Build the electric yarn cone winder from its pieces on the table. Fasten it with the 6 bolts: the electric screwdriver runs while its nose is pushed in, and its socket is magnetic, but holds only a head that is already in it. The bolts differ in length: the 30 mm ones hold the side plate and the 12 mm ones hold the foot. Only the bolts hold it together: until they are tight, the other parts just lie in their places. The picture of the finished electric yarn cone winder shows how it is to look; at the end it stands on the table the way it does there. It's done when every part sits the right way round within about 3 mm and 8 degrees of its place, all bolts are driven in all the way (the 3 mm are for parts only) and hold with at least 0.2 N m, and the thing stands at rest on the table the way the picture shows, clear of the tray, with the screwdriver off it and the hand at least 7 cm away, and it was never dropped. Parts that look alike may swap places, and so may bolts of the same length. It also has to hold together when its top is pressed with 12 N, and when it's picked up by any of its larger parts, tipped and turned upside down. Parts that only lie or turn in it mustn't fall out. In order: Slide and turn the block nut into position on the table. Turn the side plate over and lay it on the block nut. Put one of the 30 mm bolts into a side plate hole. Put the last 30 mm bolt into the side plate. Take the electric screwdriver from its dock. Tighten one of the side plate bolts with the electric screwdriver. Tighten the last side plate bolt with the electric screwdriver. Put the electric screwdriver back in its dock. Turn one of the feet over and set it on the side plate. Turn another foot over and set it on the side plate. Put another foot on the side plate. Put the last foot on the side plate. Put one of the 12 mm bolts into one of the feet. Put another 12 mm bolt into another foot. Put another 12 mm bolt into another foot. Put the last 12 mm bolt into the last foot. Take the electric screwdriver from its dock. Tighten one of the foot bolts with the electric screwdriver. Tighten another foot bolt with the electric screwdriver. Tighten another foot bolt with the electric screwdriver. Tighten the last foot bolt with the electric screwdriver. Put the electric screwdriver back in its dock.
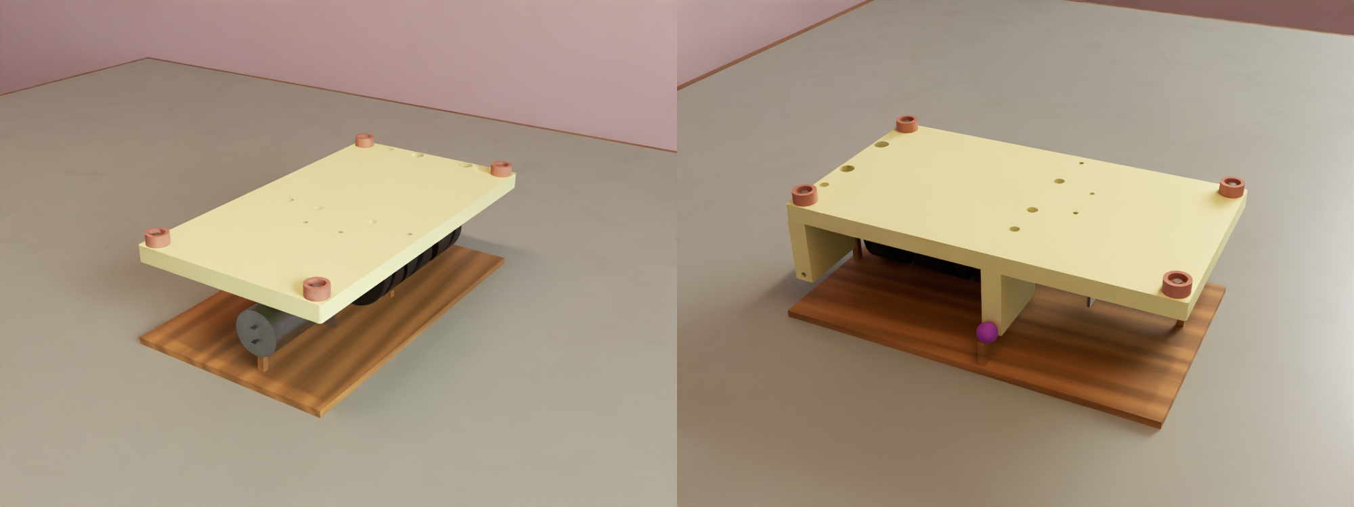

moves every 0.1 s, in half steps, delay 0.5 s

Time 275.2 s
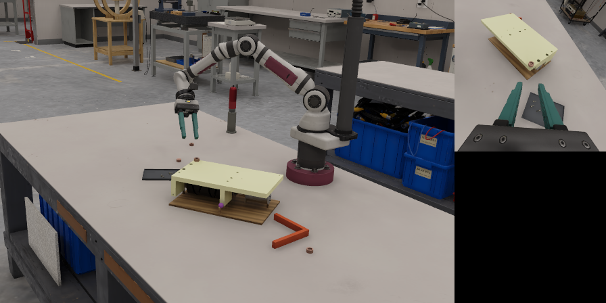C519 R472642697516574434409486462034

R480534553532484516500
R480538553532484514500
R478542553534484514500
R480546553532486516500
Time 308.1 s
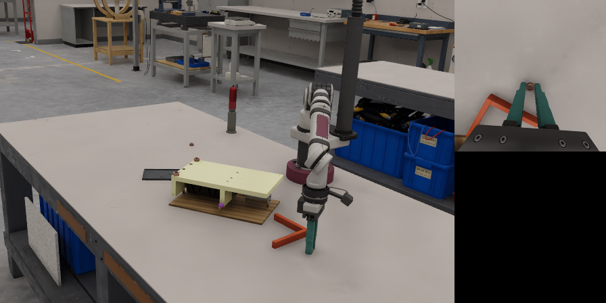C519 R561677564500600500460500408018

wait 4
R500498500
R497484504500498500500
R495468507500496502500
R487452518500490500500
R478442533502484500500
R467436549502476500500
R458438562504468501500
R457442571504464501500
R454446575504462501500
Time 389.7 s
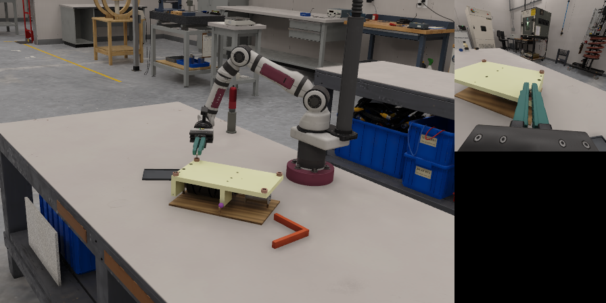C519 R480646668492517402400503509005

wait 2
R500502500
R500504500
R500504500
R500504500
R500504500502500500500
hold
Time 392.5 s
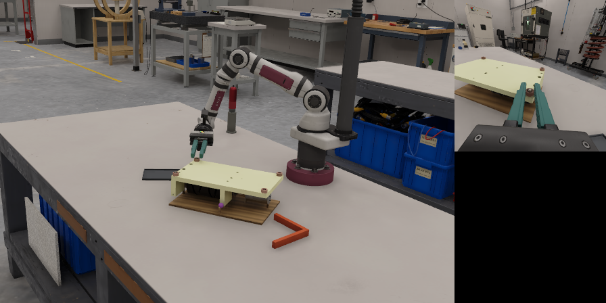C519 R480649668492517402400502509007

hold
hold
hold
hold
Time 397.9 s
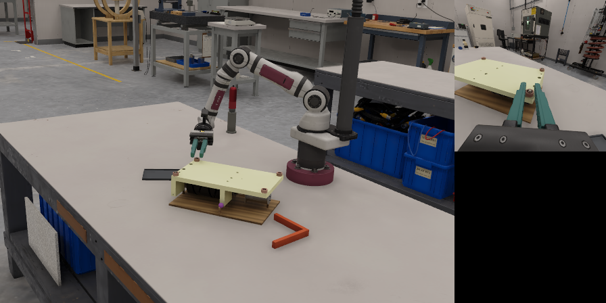C519 R480647668493518402400502508018

R496490509509468520500
R496492511509468518500
R498494512509468520500
R498498510509468520500
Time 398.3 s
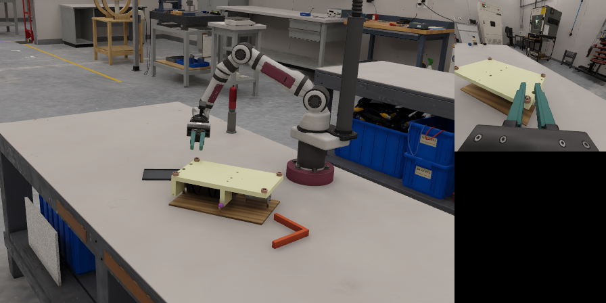C519 R480641670507522403401492491018

R496498511509468520500
R496500513509468520500
R496502513509468520500
R496504513509468520500
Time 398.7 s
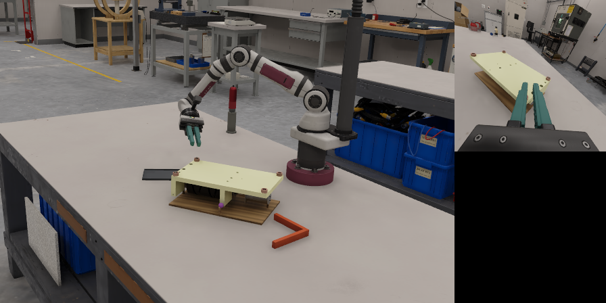C519 R479639672523529407406481471011

R496504513509468518500
R496506513509468518500
R494506513509468520500
R493508515509468520500
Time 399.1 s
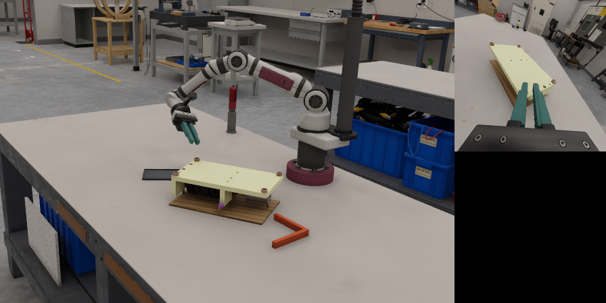C519 R478639675539540417419471449011

R493512517509468520500
R493514515509468520500
R491516517509468520500
R491516517511468520500
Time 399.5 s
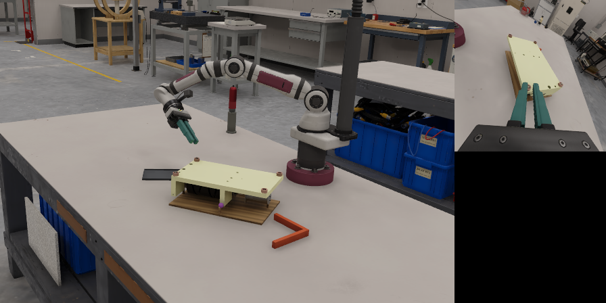C519 R477640677551551430438465430011

R491518517511468520500
R489518516509468520500
R489520516509468518500
R489520516511468520500
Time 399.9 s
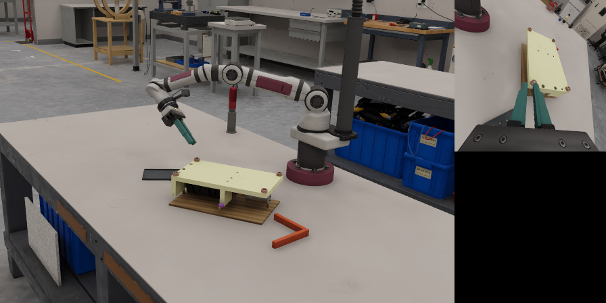C519 R476642681557562446461463416011

R489522516511466520500
R489522518509468520500
R487524518509468520500
R487526518511468520500
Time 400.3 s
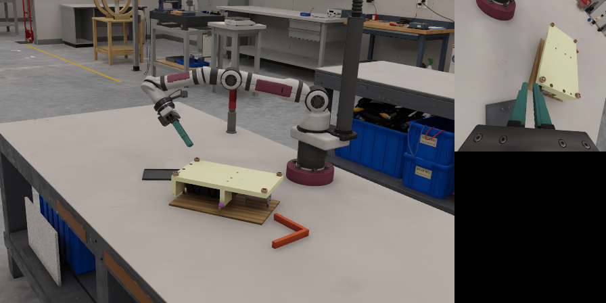C519 R473647685558575466490466407011

R485528516511468520500
R485528516511468520500
R485528518510468522500
R487530516508468522500
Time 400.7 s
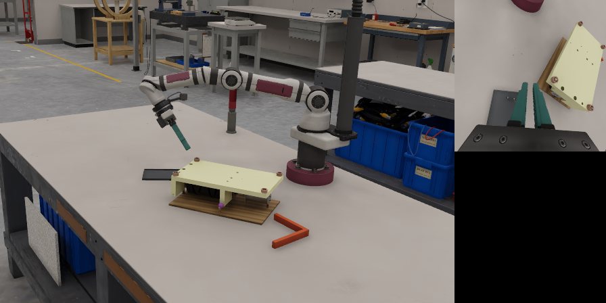C519 R472651688553583482513471405011

R487534516509468520500
R487536516511468520500
R487536516509472518500
R488538512505478515500
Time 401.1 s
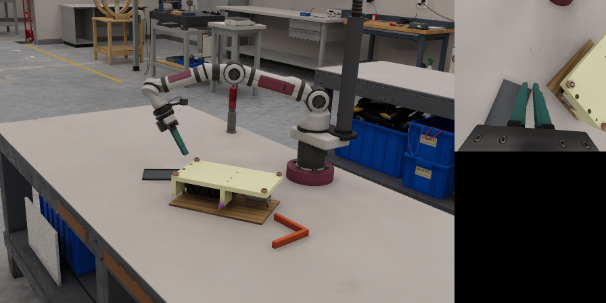C519 R469658692542591502542483411011

R490538508504482511500
R493534503503490507500
R498528500503496505500
R498516500
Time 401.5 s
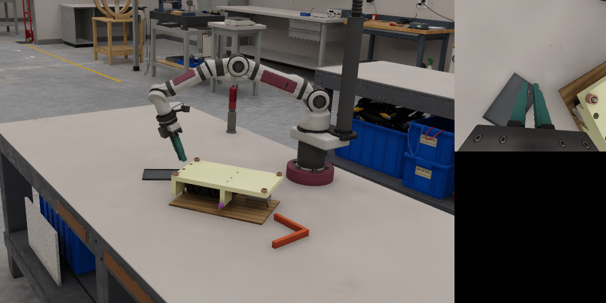C519 R467664695529595514560493420011

hold
hold
hold
hold
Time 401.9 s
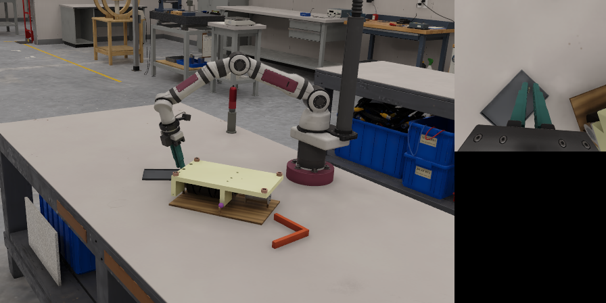C519 R465672696521596519568500427011

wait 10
R500502500
R500506500
R500510500498502500500
R500512500
R500510500
hold
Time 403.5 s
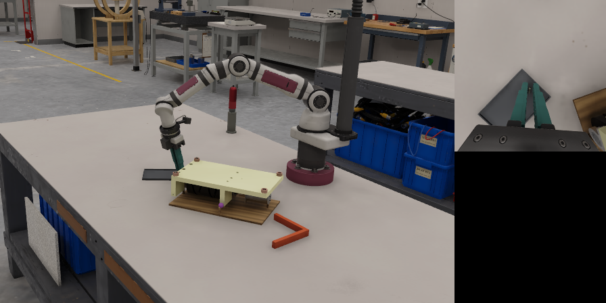C519 R465673696520596520568501427011

hold
hold
hold
hold
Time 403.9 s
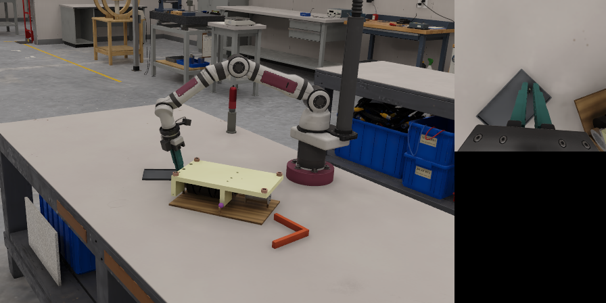C519 R465675696521596519567500426011

hold
R498500500
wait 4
R500500500500500498489
hold
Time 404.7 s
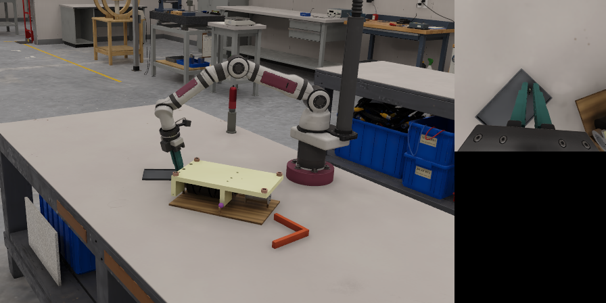C519 R465675696521596519568500426011

hold
hold
hold
hold
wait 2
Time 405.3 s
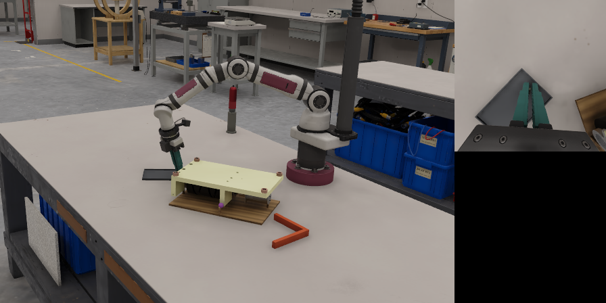C519 R465675696522596519568499426006

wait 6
R500498500
R500484498502500500500
R503464496504498503500
R510444492506494503500
R517432485510488502500
R525424472518482501500
R531422465524476504500
R536426460526474505500
R538430456526472505500
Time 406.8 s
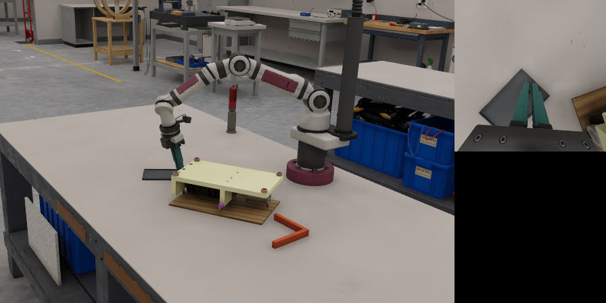C519 R466667695519596522570503428006

R541436454528472505500
R541440453528472505500
R543444453528472505500
R543448453528472505500
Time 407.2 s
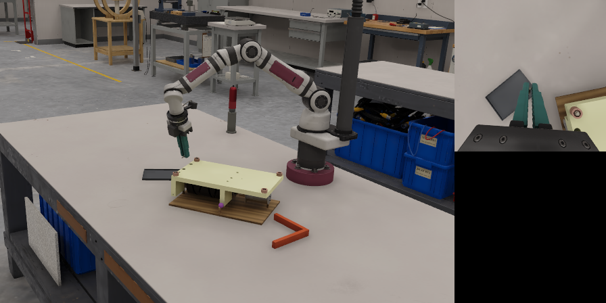C519 R471653689511592537579515440006

R541454453528472505500
R539458454528474505500
R539462454528474505500
R539466452527472507500
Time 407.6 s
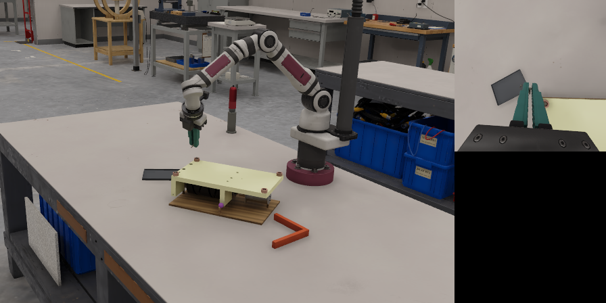C519 R479640679497583555588528462006

R539468450527472507500
R539472450527472507500
R539478450528472505500
R539484450528472505500
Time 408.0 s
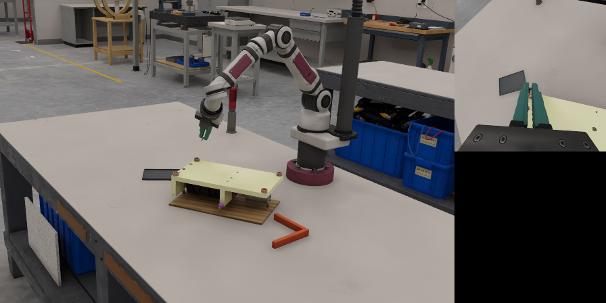C519 R487631670482571568592537486006

R539486450527472507500
R539488452525472507500
R537492450525472507500
R538498448527474507500
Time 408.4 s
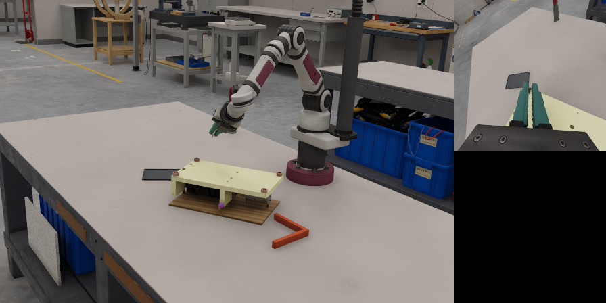C519 R496625659463556575590542513006

R538502446527472507500
R538506446527472507500
R538512446526472505500
R536518446526472505500
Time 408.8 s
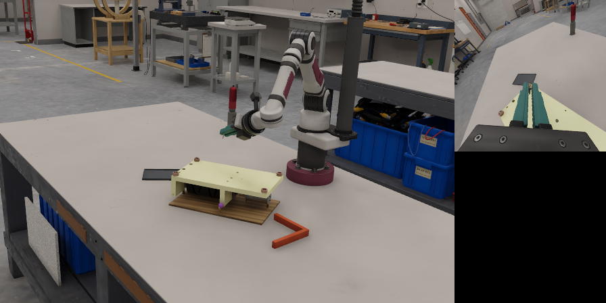C519 R504623647443537574581541542006

R539524444525472507500
R539526444527472507500
R539530444527470507500
R537532442525470507500
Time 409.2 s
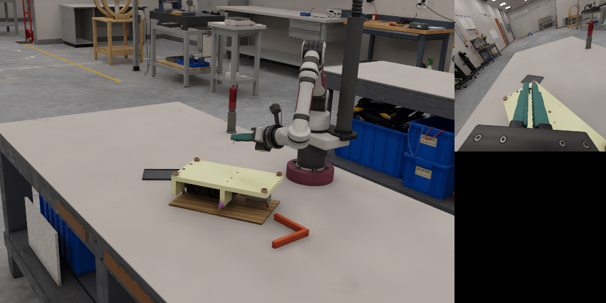C519 R512624637430522568570535562006

R539536442525470507500
R540540444526472505500
R540544446526472505500
R535548449524474504500
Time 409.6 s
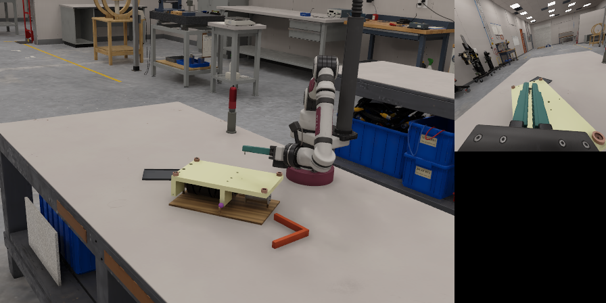C519 R521630624415505552552523582006

R527546460518480503500
R517542471512486502500
R509532483508492501500
R503520492
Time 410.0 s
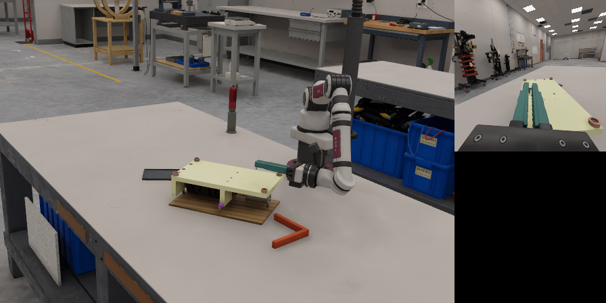C519 R528637614407494537536510593006

hold
R498502500500498500500
hold
R500500500
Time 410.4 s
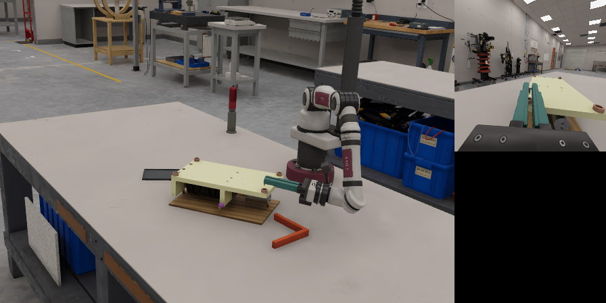C519 R532645608404488526526502596006

hold
hold
hold
hold
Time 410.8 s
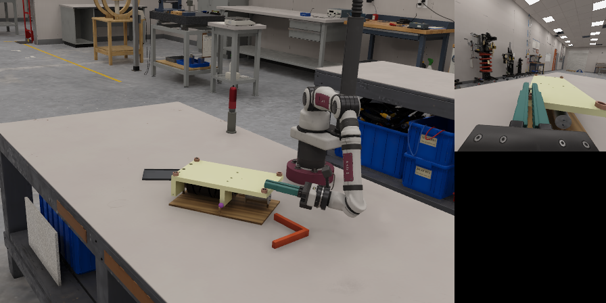C519 R532646607404488525525501597006

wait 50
R498502500
R496506501
R496504501502500500500
hold
hold
hold
hold
R500500500498500498500
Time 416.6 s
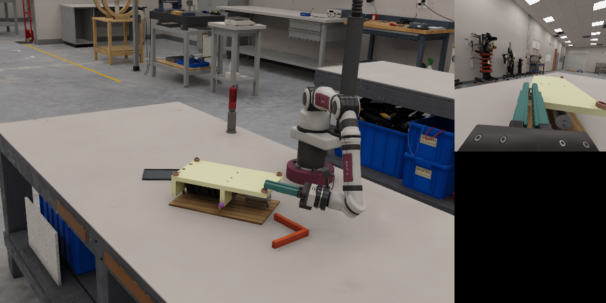C519 R532647608404488525525501597006

R500500500497500495500
hold
R500500500498500498500
hold
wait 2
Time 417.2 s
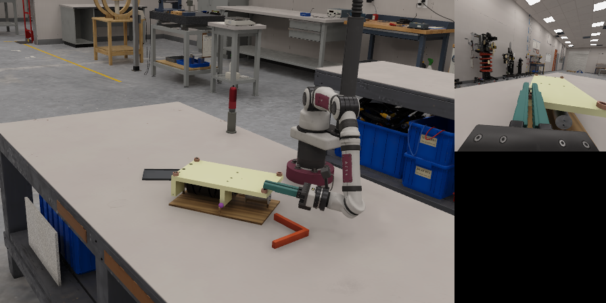C519 R532647608404489525525501597006

hold
R500500500502500498500
hold
R500500500502500498500
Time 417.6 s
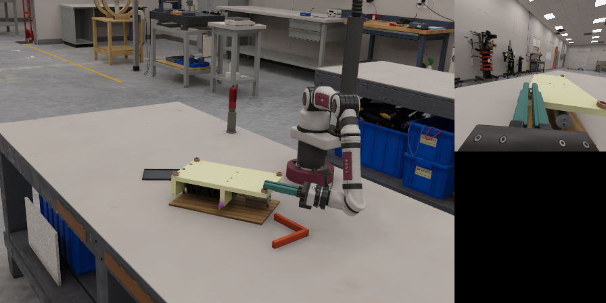C519 R532647608404491525525502597006

hold
hold
hold
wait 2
R498500500502500498500
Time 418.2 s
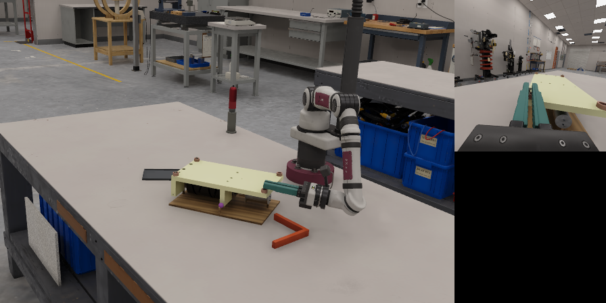C519 R532647607404491525525500597006

hold
R500498500502500498500
hold
hold
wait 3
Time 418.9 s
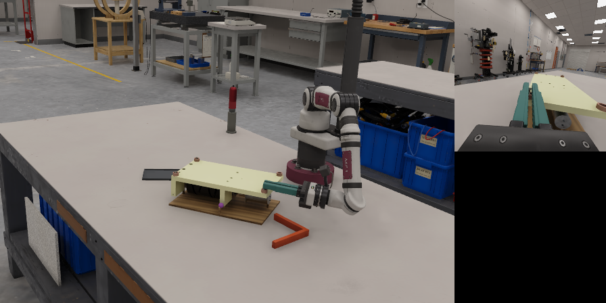C519 R532647608403492525525498597006

R500502500
R500504500
hold
R500502500
R500502500
R500504500
hold
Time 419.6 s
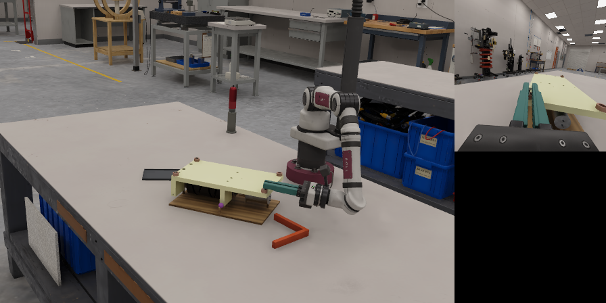C519 R532647607403492525525498597006

R500504500
hold
hold
hold
hold
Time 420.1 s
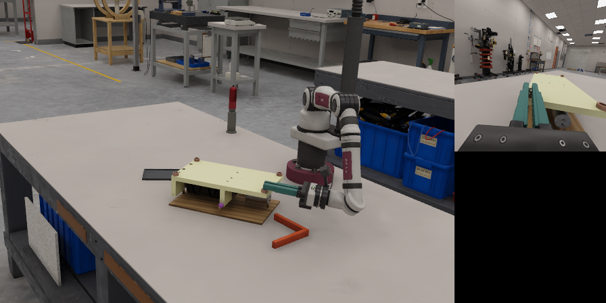C519 R532648607403492525525498597006

hold
hold
hold
R500502500
R500498498500500500500
hold
R500498500501500496500
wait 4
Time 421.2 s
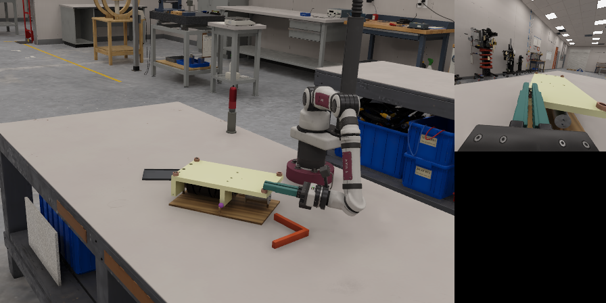C519 R532647607404491525525498597006

hold
hold
hold
hold
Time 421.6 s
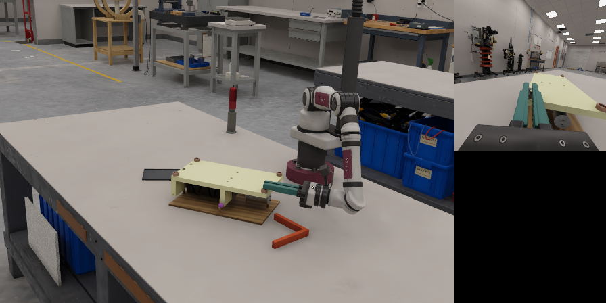C519 R532647607403493525525497597006

R500500498502500500500
R500500498504500501500
R500500500504500503500
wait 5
R500500500498500500500
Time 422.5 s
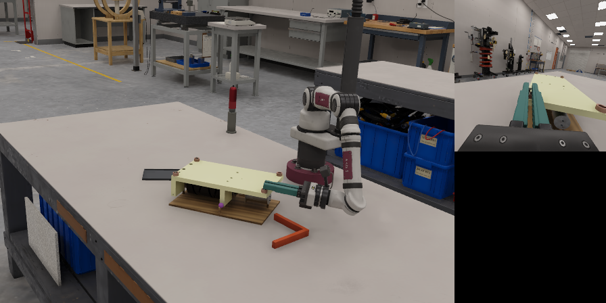C519 R532647607403491525525496597006

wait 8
R500498502498500500500
hold
hold
R500500500
hold
hold
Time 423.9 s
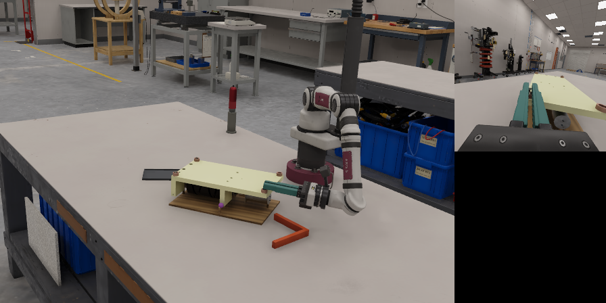C519 R532647607403492525525497597006

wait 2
R500502500
hold
R500502500
R500502500
R500504500
R500504500
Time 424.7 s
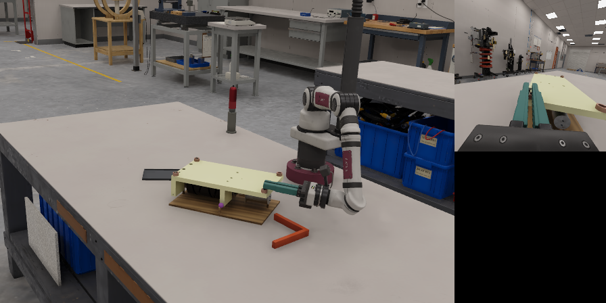C519 R532647607403492525525497597006

R500504500
hold
hold
hold
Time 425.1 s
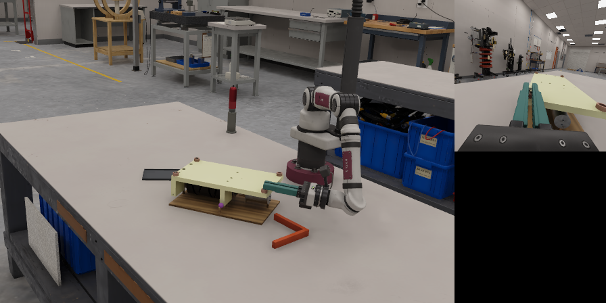C519 R532648607403492525525497597006

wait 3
R500502500
R500498500500500500500
R502498500500500502500
R502498500499500504500
R500500500501500504500
R500500500
hold
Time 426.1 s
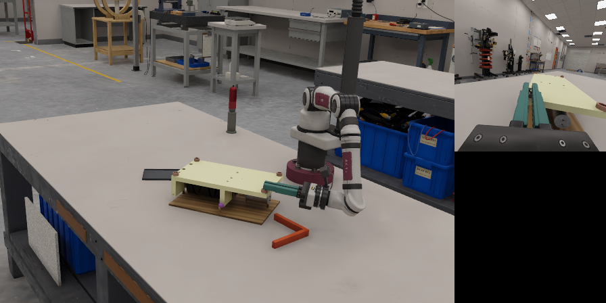C519 R532648607403492525525497597006

hold
hold
hold
hold
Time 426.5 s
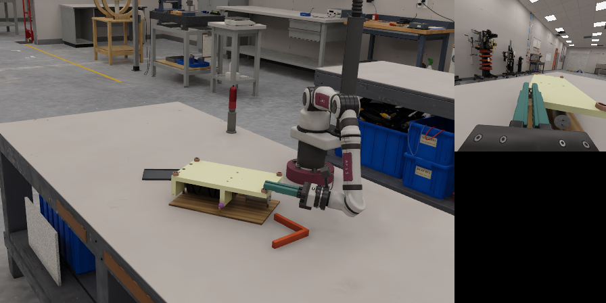C519 R532647607404489525525498597006

hold
R498498498
hold
R498500500502500500500
R500500500
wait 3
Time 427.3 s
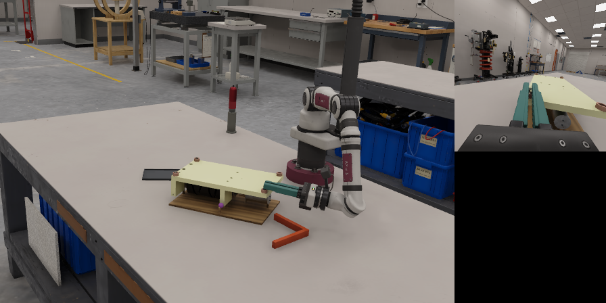C519 R532647607404489525525497597006

hold
R500500502498500500500
R498500502496500499500
hold
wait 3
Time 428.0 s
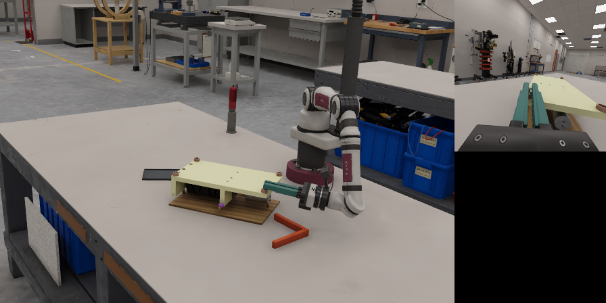C519 R532647607404489525525497597006

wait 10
R502500500
R502500500502500500500
hold
hold
hold
hold
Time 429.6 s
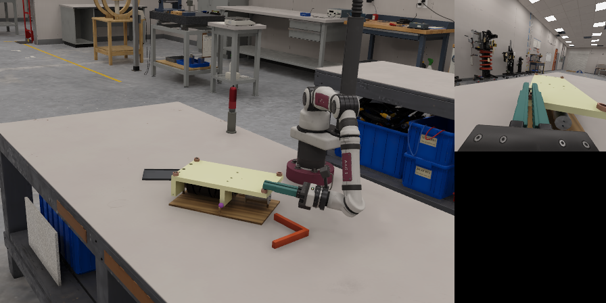C519 R531647607404489525525498597006

hold
R500502500
hold
R500502500
R500502500
R500504500
hold
